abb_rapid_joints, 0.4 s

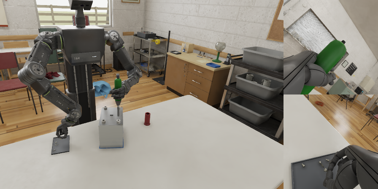R joints 73 28 -135 90 75 -69 -128, 371 -259 43, 33 -19 -92, -85 -49 -20, 0, tips 15 33 89, 18 43 91, 6 38 53, -9 36 47, -18 35 43. L joints 24 28 -47 103 91 10 26, 541 -14 377, 24 -97 11, -94 -26 -24, 0, tips 14 -45 102, 17 -65 105, 4 -39 104, -10 -50 102, -23 -51 91. Torso joints 857. Base. Camera 1340 -369 791, -74 51 -44, 54 84 5
T_ROB_R: MoveAbsJ [72.7,28.3,-134.5,90.4,75.4,-69.3,-127.5], vmax, fine, tool0;
T_ROB_R: g_MoveTo 0.0;
T_ROB_R: Set_thumb [15.3,32.7,89.5];
T_ROB_R: Set_index [17.6,43.4,90.7];
T_ROB_R: Set_middle [5.7,37.6,52.8];
T_ROB_R: Set_ring [-8.9,35.8,47.0];
T_ROB_R: Set_little [-18.5,35.4,42.7];
T_ROB_L: MoveAbsJ [23.6,27.9,-47.2,102.7,91.2,10.2,25.9], vmax, fine, tool0;
T_ROB_L: g_MoveTo 0.0;
T_ROB_L: Set_thumb [13.7,-44.8,101.9];
T_ROB_L: Set_index [17.2,-64.8,104.8];
T_ROB_L: Set_middle [3.7,-38.6,104.5];
T_ROB_L: Set_ring [-10.3,-49.7,102.4];
T_ROB_L: Set_little [-23.3,-51.5,91.4];
Set_torso [857.1];
Set_base [0.0,0.0,0.0];

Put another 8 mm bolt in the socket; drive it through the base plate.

T_ROB_R: MoveAbsJ [76.5,28.4,-141.2,103.0,51.9,-69.6,-115.9], vmax, fine, tool0;
T_ROB_R: Set_thumb [15.9,36.9,87.4];
T_ROB_R: Set_index [17.0,39.6,88.5];
T_ROB_R: Set_middle [5.8,37.5,53.2];
T_ROB_R: Set_ring [-9.1,36.0,46.6];
T_ROB_R: Set_little [-18.1,35.4,42.8];
T_ROB_L: MoveAbsJ [23.6,28.0,-47.1,102.7,92.0,10.0,24.9], vmax, fine, tool0;
T_ROB_L: Set_thumb [12.7,-70.7,87.0];
T_ROB_L: Set_index [17.4,-57.3,104.6];
T_ROB_L: Set_middle [4.3,-26.8,98.8];
T_ROB_L: Set_ring [-10.3,-49.6,102.4];
T_ROB_L: Set_little [-22.7,-50.6,91.1];
Set_base [0.0,-0.1,0.0];
